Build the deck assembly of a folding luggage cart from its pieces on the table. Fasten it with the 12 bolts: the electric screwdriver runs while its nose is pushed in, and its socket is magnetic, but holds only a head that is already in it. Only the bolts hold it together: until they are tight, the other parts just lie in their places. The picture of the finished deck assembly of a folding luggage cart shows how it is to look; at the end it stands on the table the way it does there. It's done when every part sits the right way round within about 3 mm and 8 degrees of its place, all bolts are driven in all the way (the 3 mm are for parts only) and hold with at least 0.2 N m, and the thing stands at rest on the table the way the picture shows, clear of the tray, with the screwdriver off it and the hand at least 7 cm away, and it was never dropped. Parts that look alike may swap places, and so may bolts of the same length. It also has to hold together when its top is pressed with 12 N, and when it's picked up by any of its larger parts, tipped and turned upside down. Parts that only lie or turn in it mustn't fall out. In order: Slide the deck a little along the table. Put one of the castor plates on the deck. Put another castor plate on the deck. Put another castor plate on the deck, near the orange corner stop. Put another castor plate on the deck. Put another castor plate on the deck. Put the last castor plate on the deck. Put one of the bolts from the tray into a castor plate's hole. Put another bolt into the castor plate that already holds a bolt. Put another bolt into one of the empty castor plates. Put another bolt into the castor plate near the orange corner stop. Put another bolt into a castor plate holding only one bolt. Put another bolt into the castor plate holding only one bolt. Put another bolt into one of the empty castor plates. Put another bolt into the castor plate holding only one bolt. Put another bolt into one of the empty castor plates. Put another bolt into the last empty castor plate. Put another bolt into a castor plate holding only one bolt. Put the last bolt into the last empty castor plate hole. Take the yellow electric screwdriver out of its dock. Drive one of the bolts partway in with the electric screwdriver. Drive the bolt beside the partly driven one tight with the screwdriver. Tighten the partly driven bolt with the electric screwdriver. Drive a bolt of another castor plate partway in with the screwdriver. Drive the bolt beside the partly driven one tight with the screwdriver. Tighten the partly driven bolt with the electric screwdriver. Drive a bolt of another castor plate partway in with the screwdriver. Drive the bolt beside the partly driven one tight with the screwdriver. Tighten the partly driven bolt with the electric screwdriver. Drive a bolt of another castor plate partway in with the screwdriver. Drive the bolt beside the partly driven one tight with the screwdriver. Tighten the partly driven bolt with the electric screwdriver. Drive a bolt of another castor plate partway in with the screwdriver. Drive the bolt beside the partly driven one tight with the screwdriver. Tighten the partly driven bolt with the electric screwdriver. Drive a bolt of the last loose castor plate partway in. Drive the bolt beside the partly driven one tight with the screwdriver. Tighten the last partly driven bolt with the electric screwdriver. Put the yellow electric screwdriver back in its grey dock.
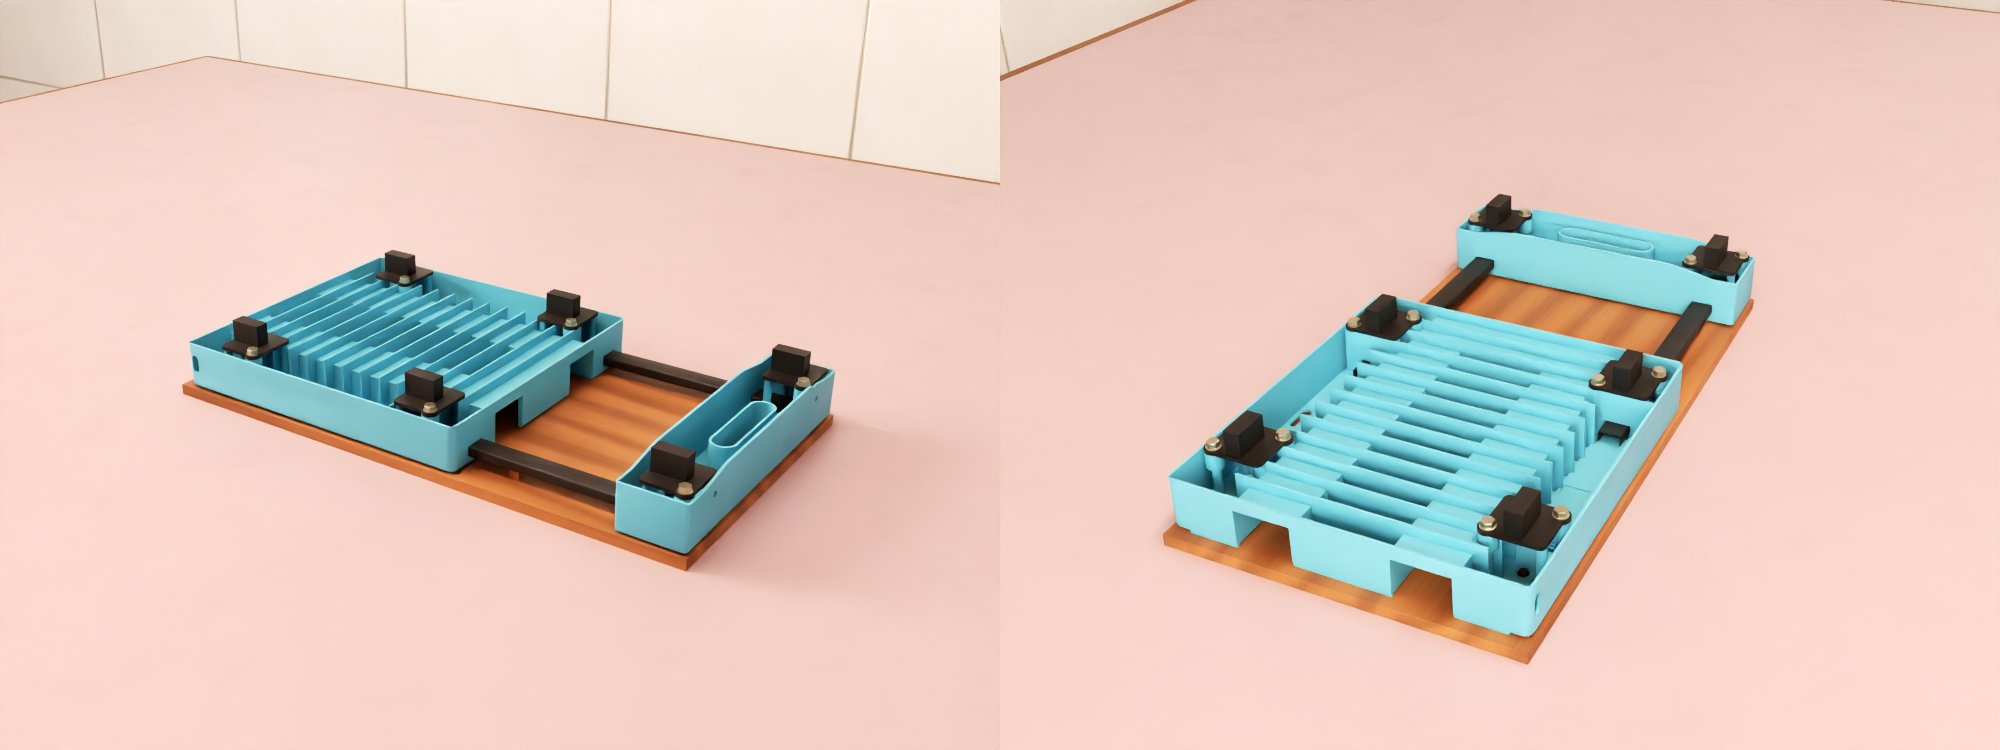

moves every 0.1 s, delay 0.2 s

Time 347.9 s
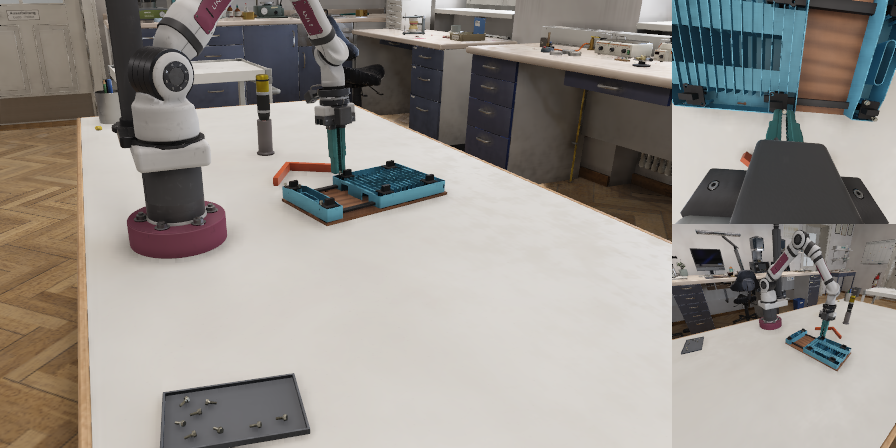C521 R501592566505600492417499444006

hold
hold
hold
hold
hold
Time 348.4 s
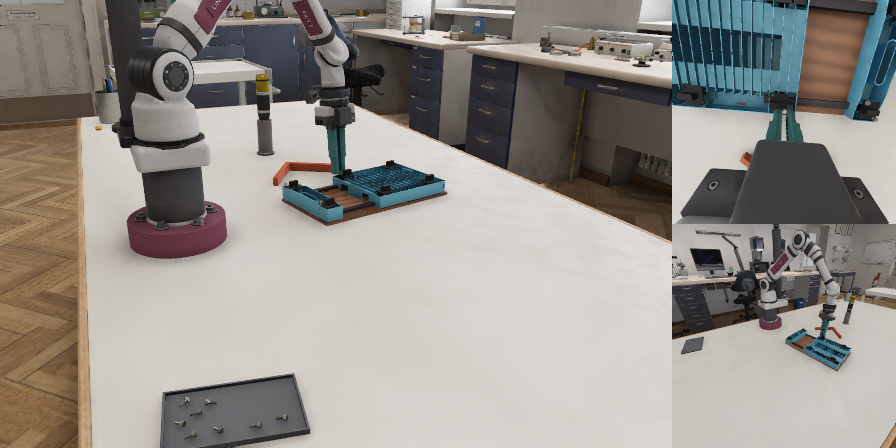C521 R501592566505600492417499444006

hold
hold
hold
hold
R500501500
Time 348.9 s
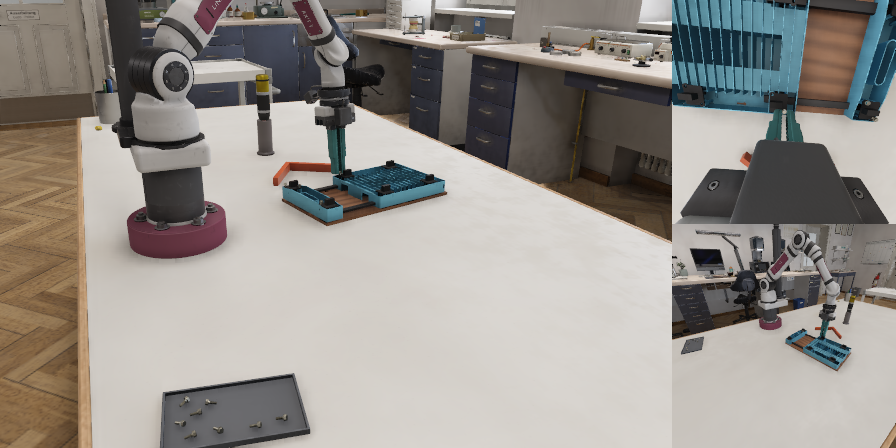C521 R501592566505600492417499444006

hold
R501502500
hold
R500501500
hold
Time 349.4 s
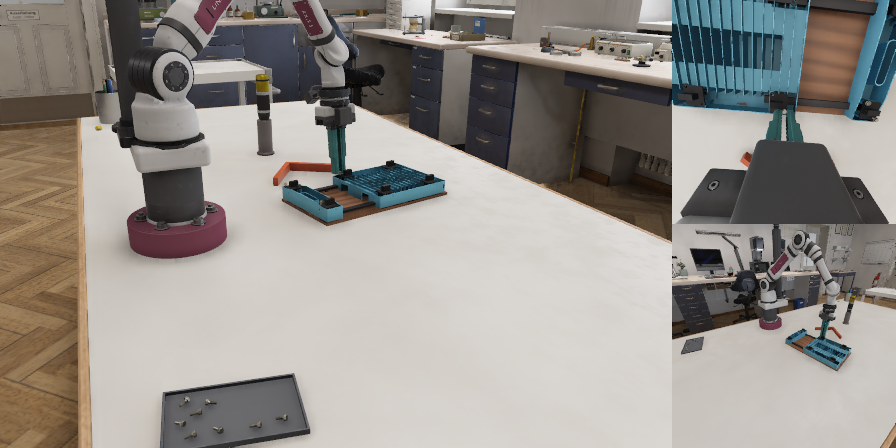C521 R501592566505600492417499444006

R499501500
hold
hold
hold
hold
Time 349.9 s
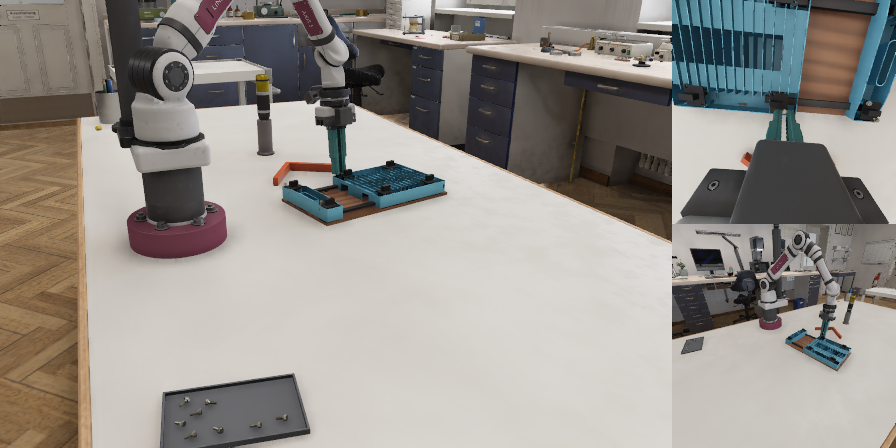C521 R501592566505600492418500443006

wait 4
R499502500
R498502500
hold
hold
hold
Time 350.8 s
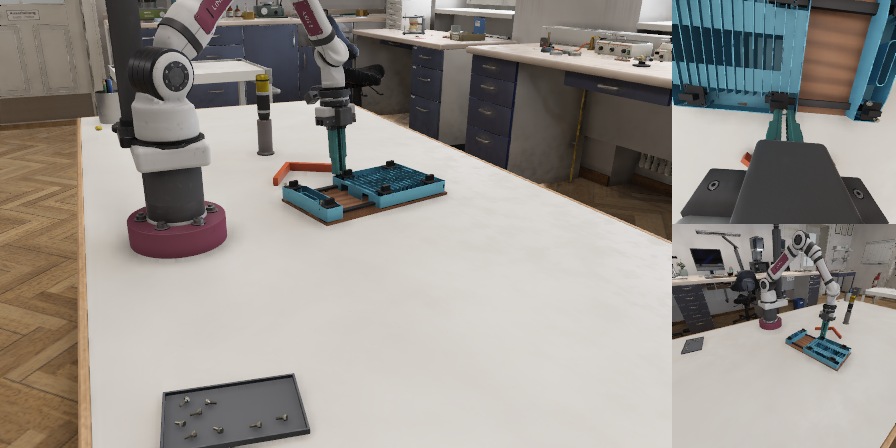C521 R501592566505600492418500443006

hold
hold
hold
hold
hold
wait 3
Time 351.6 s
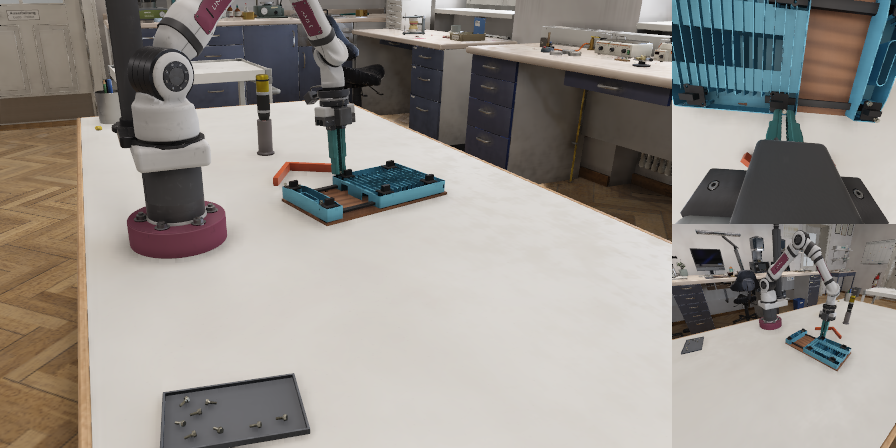C521 R501592566505600492418500443006

hold
R499502500
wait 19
R499502500500500500504
hold
hold
hold
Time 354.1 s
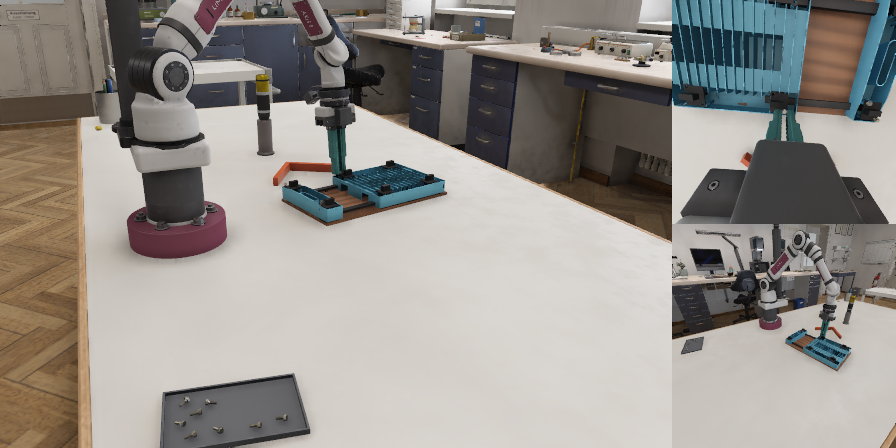C521 R501592566505600492418500443006

hold
R500495500
R500489499
R499488490500499500500
R498491479500498501504
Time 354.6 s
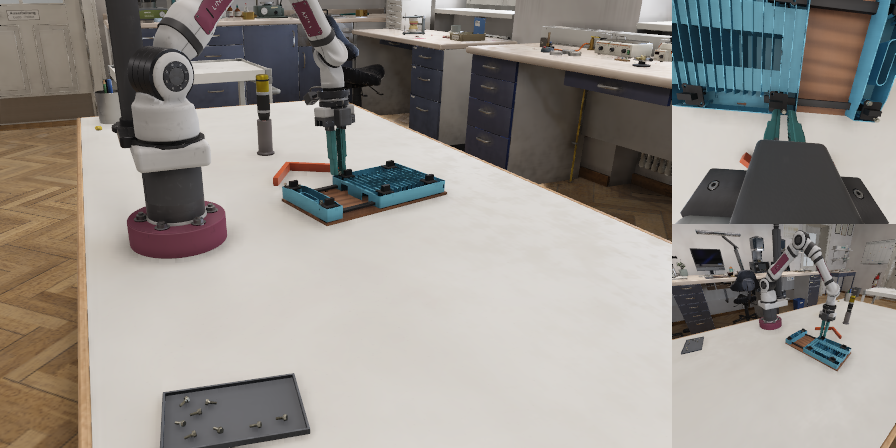C521 R501592566505600492418500443010

R497495464501498501500
R497498452501497501500
R496500444500496501500
R496500443499496501500
R496500443499496500500
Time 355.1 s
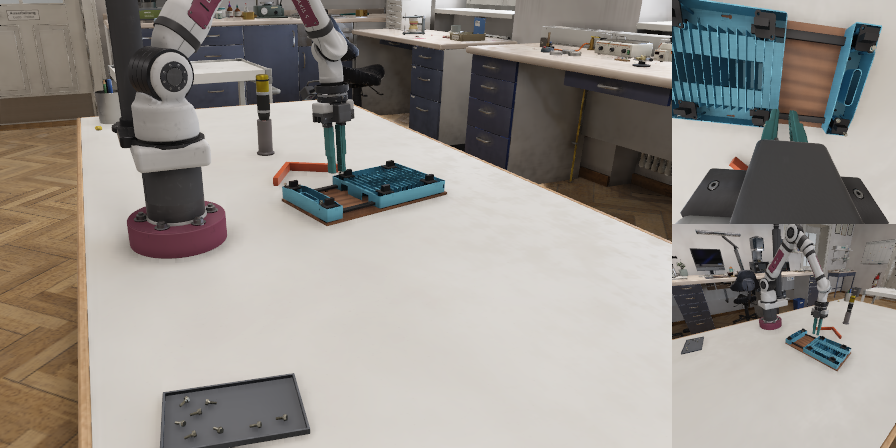C521 R500588552505600494419500441014

R495499443499496500500
R495499443499496501503
R496500443499497501500
R496500442499496501500
R496500442499496501496
